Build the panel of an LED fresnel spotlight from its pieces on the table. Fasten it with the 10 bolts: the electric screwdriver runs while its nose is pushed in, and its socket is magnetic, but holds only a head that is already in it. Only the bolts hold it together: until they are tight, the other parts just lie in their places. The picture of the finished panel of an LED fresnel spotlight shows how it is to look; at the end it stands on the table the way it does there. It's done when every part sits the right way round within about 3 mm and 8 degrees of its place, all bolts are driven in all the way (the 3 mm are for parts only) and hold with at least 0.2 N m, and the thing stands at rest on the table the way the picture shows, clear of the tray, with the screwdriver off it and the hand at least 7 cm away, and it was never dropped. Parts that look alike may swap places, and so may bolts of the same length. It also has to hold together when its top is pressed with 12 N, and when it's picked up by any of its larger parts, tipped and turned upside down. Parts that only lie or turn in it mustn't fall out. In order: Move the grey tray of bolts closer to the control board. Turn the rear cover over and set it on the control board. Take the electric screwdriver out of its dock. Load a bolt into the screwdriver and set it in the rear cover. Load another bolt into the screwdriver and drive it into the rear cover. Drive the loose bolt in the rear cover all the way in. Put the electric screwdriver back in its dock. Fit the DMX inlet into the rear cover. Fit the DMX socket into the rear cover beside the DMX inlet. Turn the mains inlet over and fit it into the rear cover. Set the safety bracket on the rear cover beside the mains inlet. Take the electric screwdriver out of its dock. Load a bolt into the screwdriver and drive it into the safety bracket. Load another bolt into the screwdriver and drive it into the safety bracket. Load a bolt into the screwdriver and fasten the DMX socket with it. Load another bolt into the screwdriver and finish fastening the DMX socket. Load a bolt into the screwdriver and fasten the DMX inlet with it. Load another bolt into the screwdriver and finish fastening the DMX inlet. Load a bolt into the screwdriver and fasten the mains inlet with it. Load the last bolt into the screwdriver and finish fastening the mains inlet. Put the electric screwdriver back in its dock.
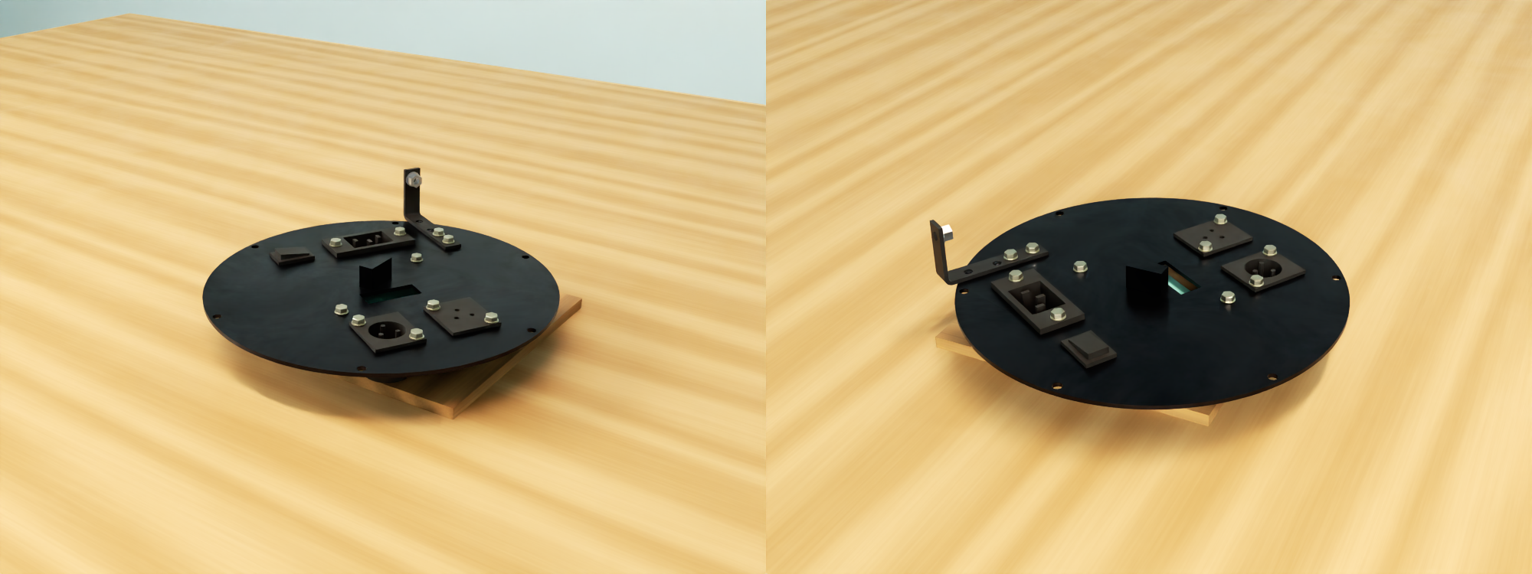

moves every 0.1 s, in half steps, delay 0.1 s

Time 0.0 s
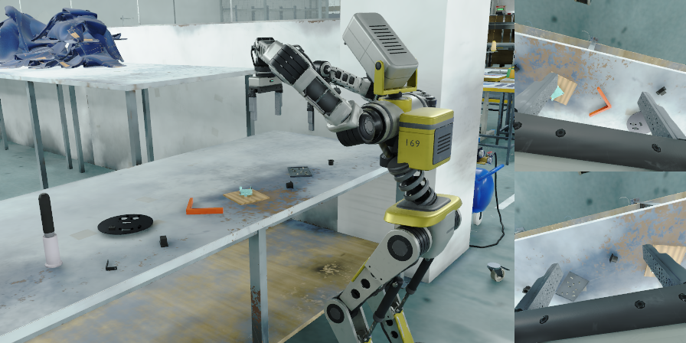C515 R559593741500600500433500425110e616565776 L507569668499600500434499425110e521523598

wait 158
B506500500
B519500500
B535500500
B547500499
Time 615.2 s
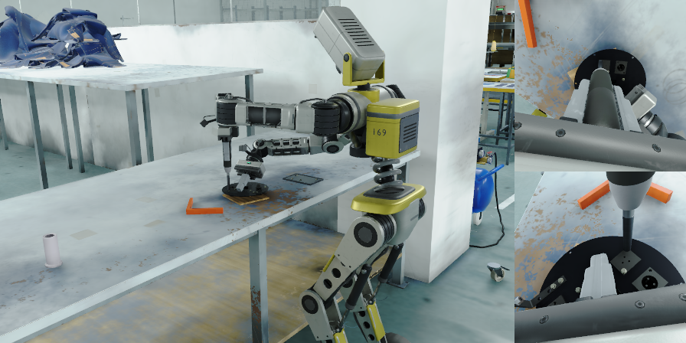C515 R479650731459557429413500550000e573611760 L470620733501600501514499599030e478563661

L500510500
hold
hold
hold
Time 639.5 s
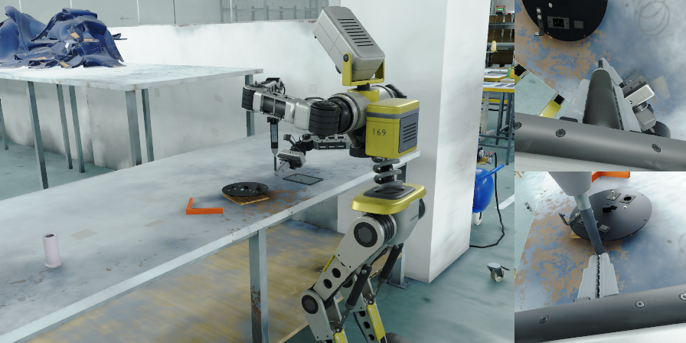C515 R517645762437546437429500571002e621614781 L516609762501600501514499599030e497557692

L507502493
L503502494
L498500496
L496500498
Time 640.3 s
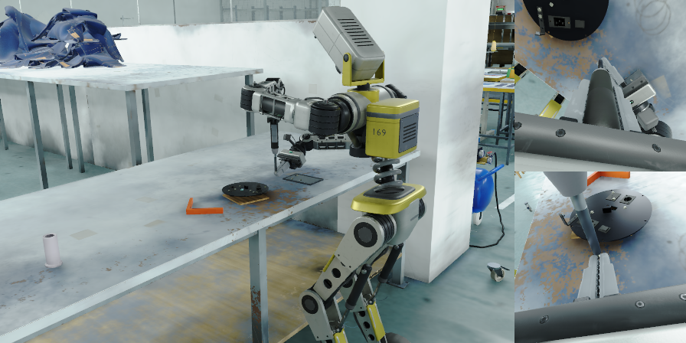C515 R516645762437546437429500571002e621614781 L516610761502600501514499599030e497557691

L504502504
L504502502
L504500500500512500500
L504500496502554498500
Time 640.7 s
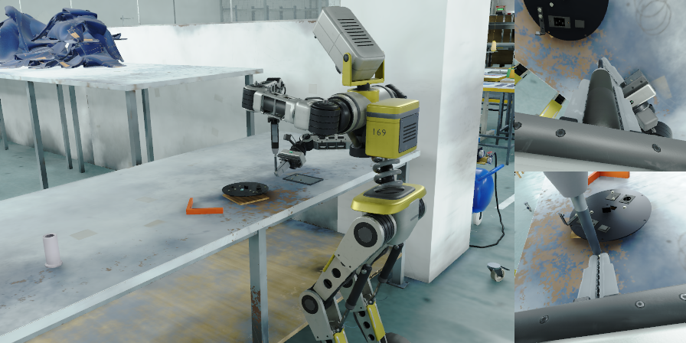C515 R517645762437546437429500571002e621614781 L517610762501600500514500599030e498557692

L503500494502594498500
L498500496500612498500
L498500498498616498500
L498498500498614500500
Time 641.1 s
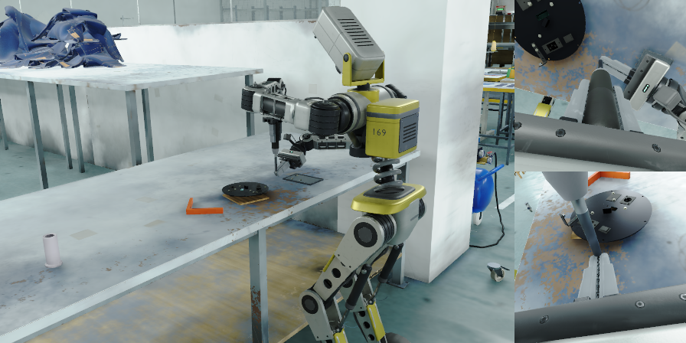C515 R517644762437546437429500571002e621614781 L517610761501600500575499566030e497558692

L498498502498590500500
L500498502498506500500
L502500500500424500500
L502500498500390500500
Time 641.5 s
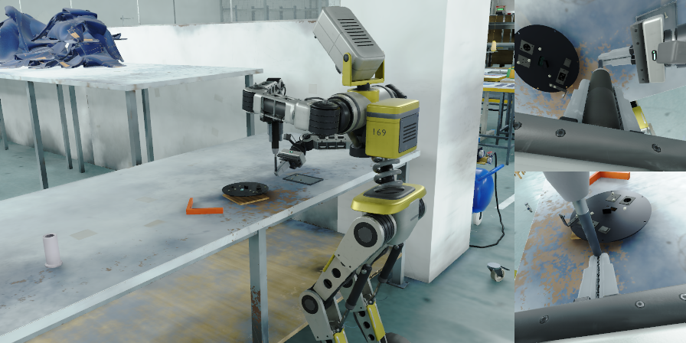C515 R517644762437546437429500571002e621614781 L517610762500600499595500532030e498558692

L500498498500386498500
L500498500500386500500
L502498500500398500500
L502498500498440500500
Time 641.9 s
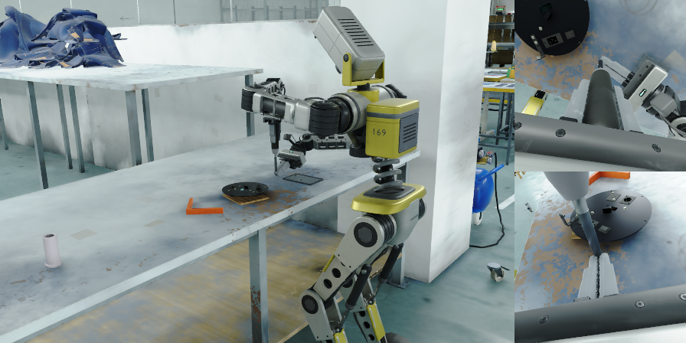C515 R517645762437546437429500571001e621614781 L517610762501600501539499592030e497557692

hold
hold
hold
hold
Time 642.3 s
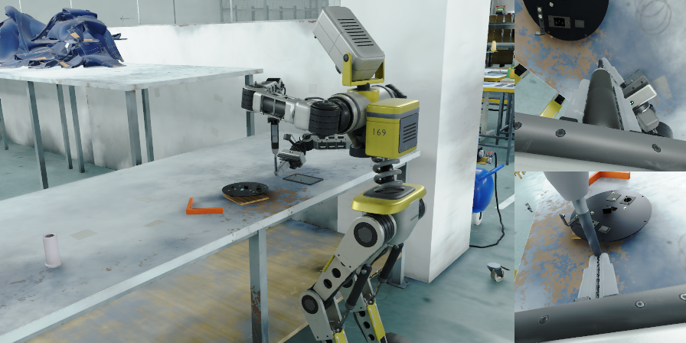C515 R517645762437546437429500571001e621614781 L517610762501600501514499599030e497557692

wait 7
R500500500500500500514
R500500500500500500513
hold
hold
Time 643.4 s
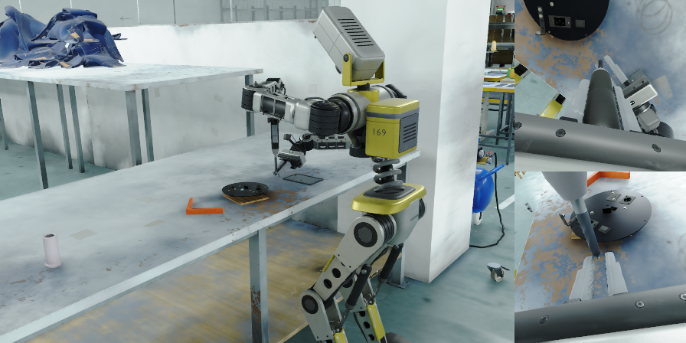C515 R517645762437546437429500571014e621614781 L517610762502600500514500599030e497557692

L498494500502498500500
L496488500
R498500498 L485482494
R496498498 L469476488
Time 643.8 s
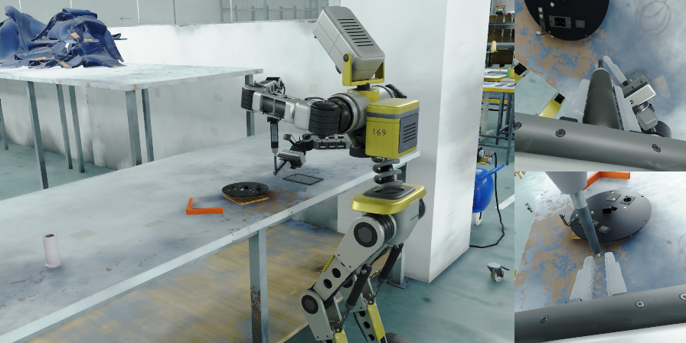C515 R517645762437546437429500571014e621614781 L516608761502600501514499599030e497557691

R486494496502500498486 L446472481
R471488491 L424476475
R452484484504500496500 L411488471
R432484478505500495500 L405504469
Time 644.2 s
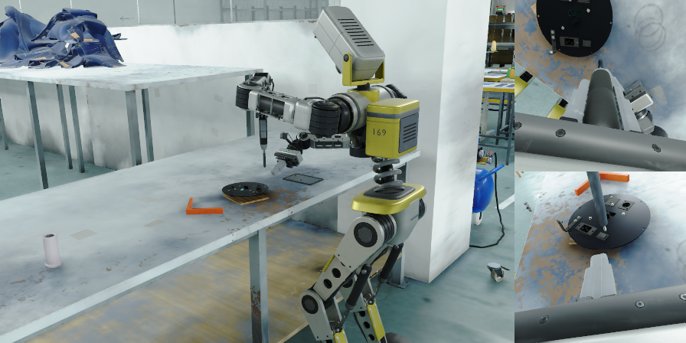C515 R512643761438547438429500571000e618613781 L503604757502600501514499599030e492554686

R420488474507500493500 L405520467
R417500470507500493500 L409534469
R417510470507500493500 L420538474
R422524475507500495500 L442538483
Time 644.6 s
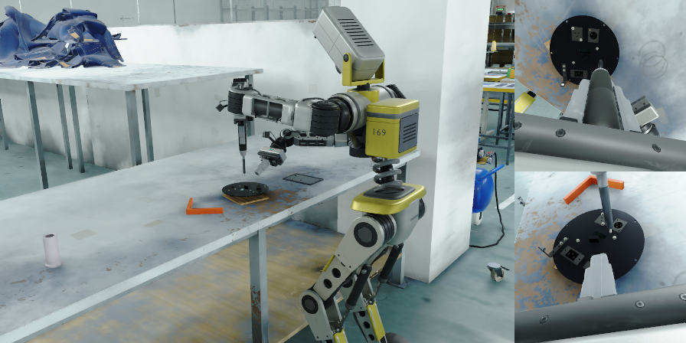C515 R492642754441554440429501570000e596611779 L481610750502600501514499599030e485559677

R434530480506500497500 L463530490
R452532484504502496500 L482520496
R471526491 L494508499
R486520496
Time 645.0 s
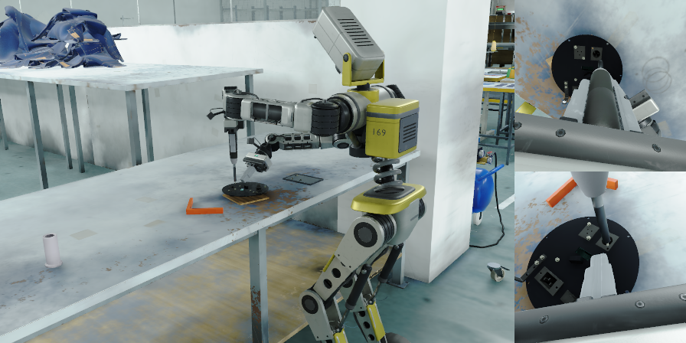C515 R481648750443557442429501570000e584610772 L475616748501600501514499599030e485561676

R496512502502500500500
R500508502
R500506502
hold
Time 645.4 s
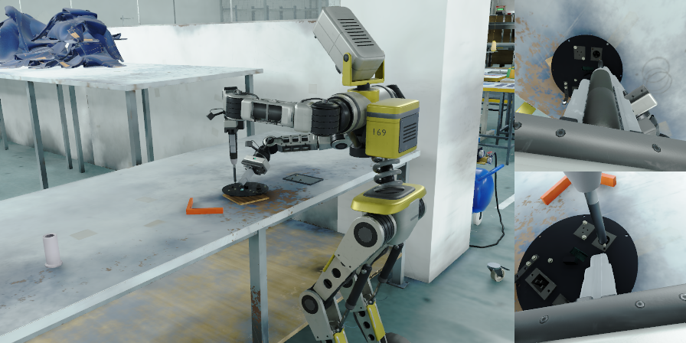C515 R480650750442558442429500570000e583610771 L476616748501600501514499599030e485561676

R502506500
hold
hold
hold
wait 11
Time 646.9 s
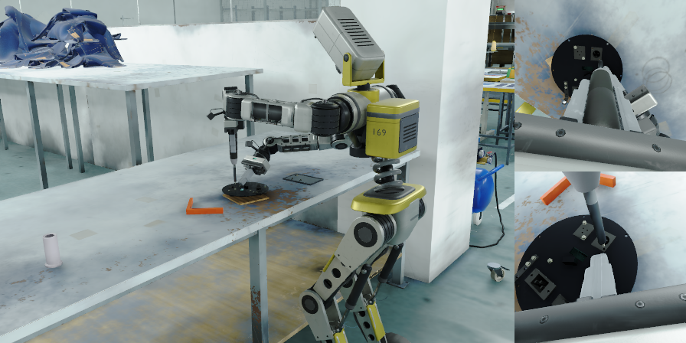C515 R480650750442557442429500570000e583610771 L476615748501600501514499599030e485561676

hold
hold
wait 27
L500500500
L502506498
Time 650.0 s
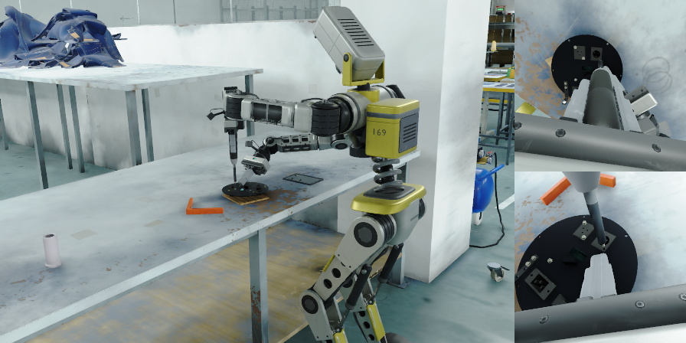C515 R480650750442557442429500570000e583610771 L476615748501600501514499599030e485561676

L502510498
L500508498
L498504500
L496502502
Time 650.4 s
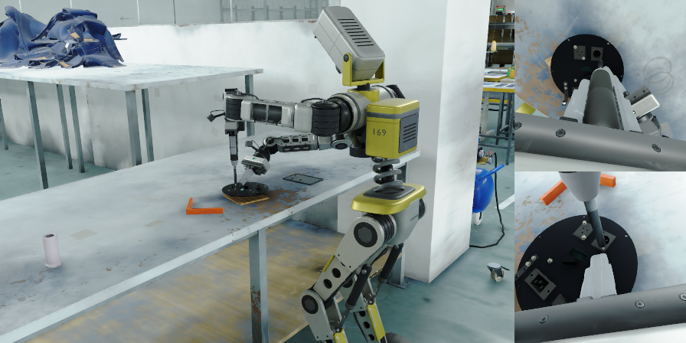C515 R480650750442557442429500570000e583610771 L476617748501600501514499599030e484562676

hold
L500500496
L503500494
L502498500
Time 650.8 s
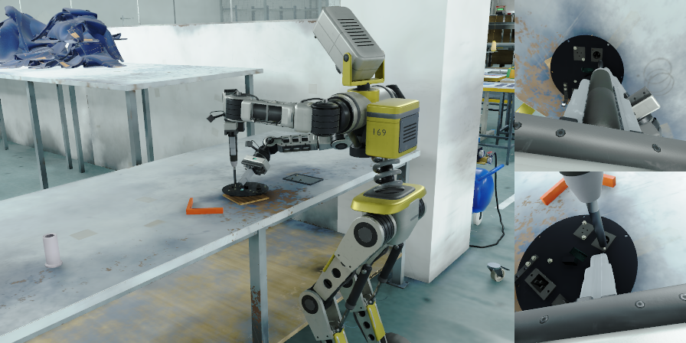C515 R480650750442557442429500570000e583610771 L476618748501600501514499599030e484562676

L502498504
L498498504
L494498499
L498498496
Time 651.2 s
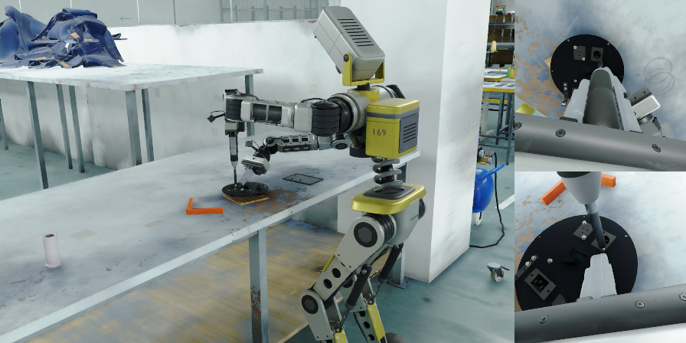C515 R480650750442557442429500570000e583610771 L476618748501600501514499599030e484562676

L504500496
L504500502
L499500506
L496500502
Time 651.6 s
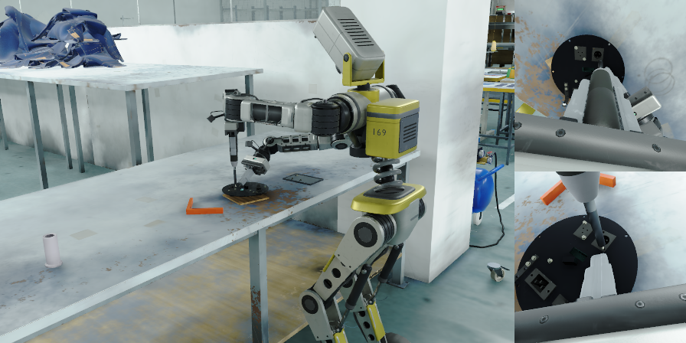C515 R480650750442557442429500570000e583610771 L476618747501600501513499599030e484562676

hold
L502498496
L506498499
L502498504
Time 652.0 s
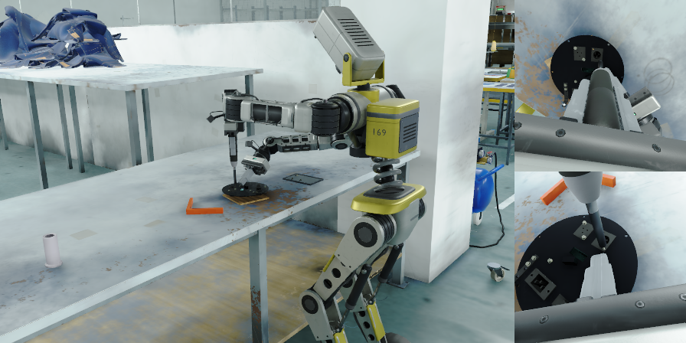C515 R480650750442557442429500570000e583610771 L476618748502600501514499599030e484562675

L497498506
L496498500
L496498496
L498500498
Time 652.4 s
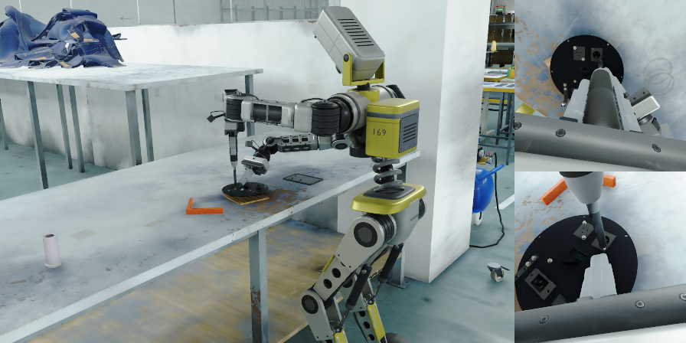C515 R480650750442557442429500570000e583610771 L476618748501600501514499599030e484562676

L502502500
L502502500
hold
hold
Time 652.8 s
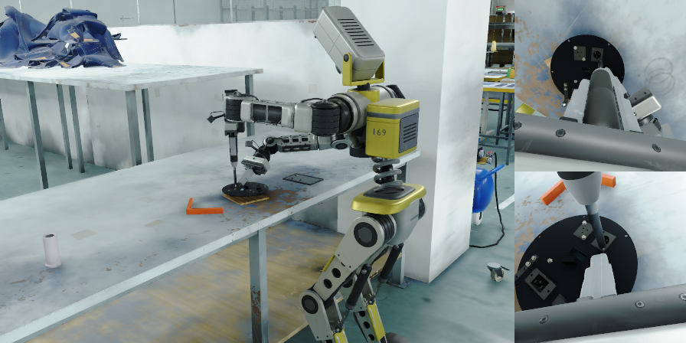C515 R480650750442557442429500570000e583610771 L476618748501600501514499599030e484563676

hold
hold
hold
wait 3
L500500500
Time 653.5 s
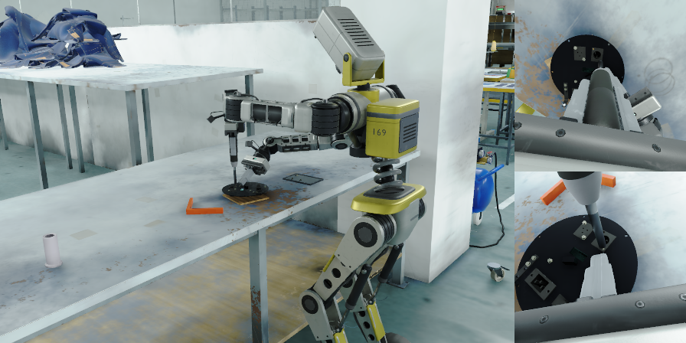C515 R480650750442557442429500570000e583610771 L476618748501600501514499599030e484563676

L500502502
L502506502
L502506500
L500506500
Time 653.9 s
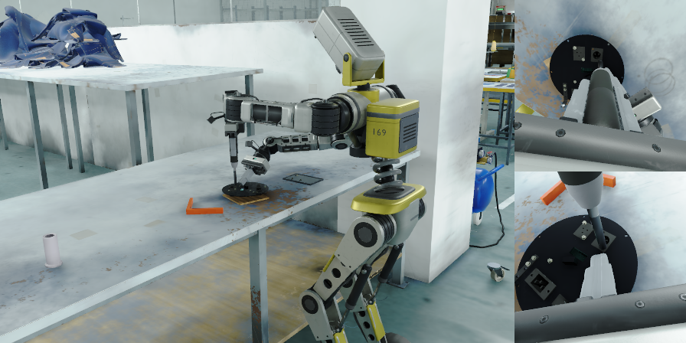C515 R480650750442557442429500570000e583610771 L476619748501600501514499599030e484563676

L500508500
L500512500
L500512500
hold
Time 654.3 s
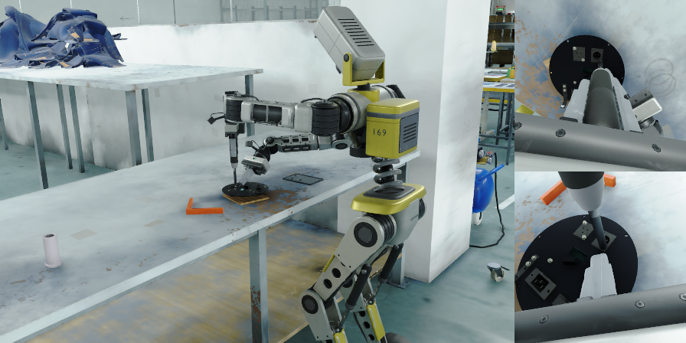C515 R480650750442557442429500570000e583610771 L476620748501600501514499599030e484563676

L500510500
hold
hold
hold
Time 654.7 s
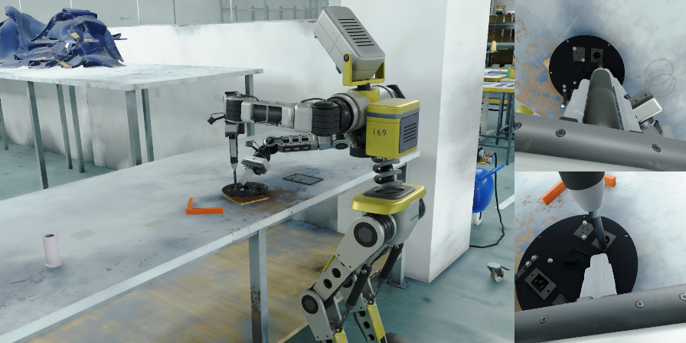C515 R480650750442557442429500570000e583610771 L476620748501600501514499599030e484563676

hold
hold
L500510500
hold
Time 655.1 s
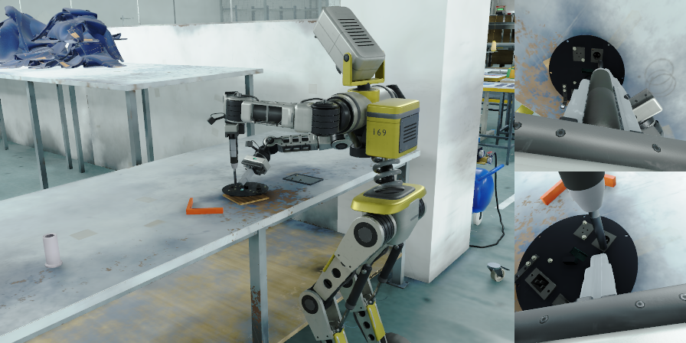C515 R480650750442557442429500570000e583610771 L476620748501600501514499599030e484563676

hold
L500510500
hold
hold
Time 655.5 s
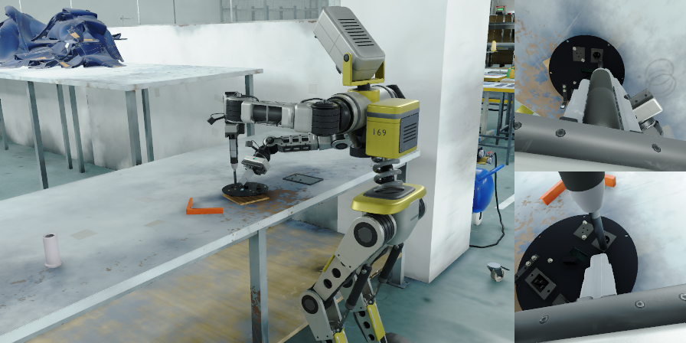C515 R480650750442557442429500570000e583610771 L476620748501600501513499599030e484563676

L498510500
hold
hold
L500510500
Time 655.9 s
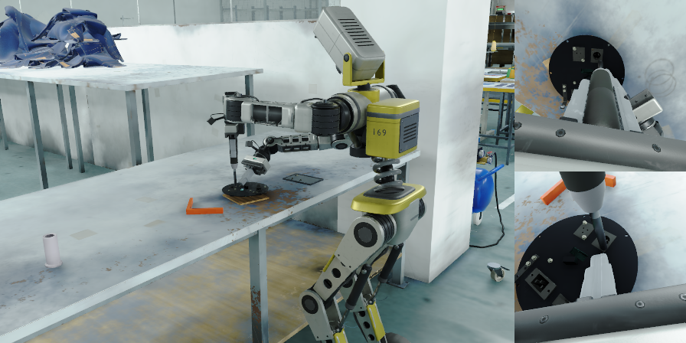C515 R480650750442557442429500570000e583610771 L476620748501600501513499599030e484564676

hold
hold
L500510500
hold
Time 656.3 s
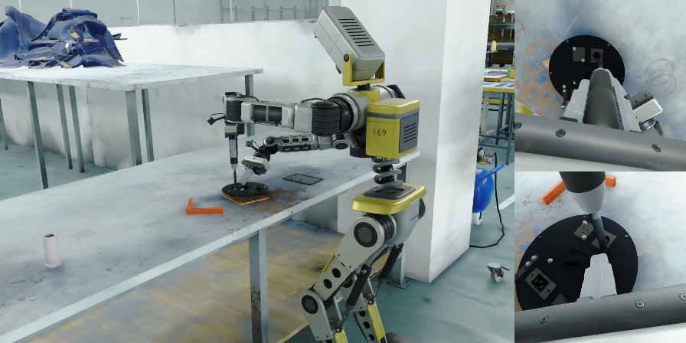C515 R480650750442557442429500570000e583610771 L476620748501600501513499599030e484564676

hold
hold
hold
hold
